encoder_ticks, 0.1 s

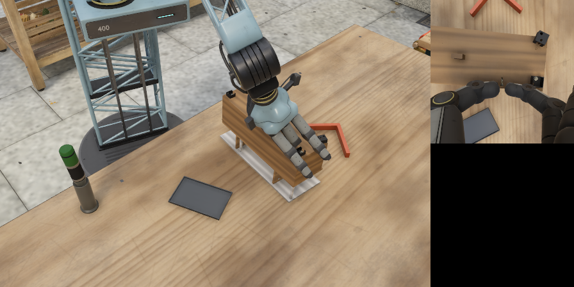R joints -7 44 6 89 24 49 -19, 771 246 934, -7 36 -93, 97 25 2, 7, tips 0 -16 158, 30 124 157, 0 14 160, -30 125 157. Torso joints 504. Base. Camera 1377 -184 1638, -65 28 -71, 39 92 0
1964,2549,2113,3060,2317,2610,1829,7,0,-16,158,30,124,157,0,14,160,-30,125,157,504,0,0,2048

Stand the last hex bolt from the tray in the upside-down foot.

2061,2594,2176,3042,2444,2679,1694,8,0,-17,158,30,124,158,0,14,160,-30,124,157,505,0,0,2048
